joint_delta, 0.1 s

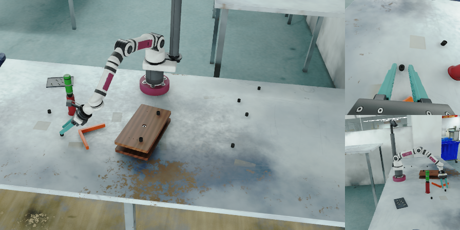R joints 22 67 66 -78 55 -82, 477 -365 39, 1 -70 -71, -100 -2 0, 30. Camera 1758 244 1191, -79 -6 -62, -11 99 4

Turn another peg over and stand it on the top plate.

R504524483494493509500
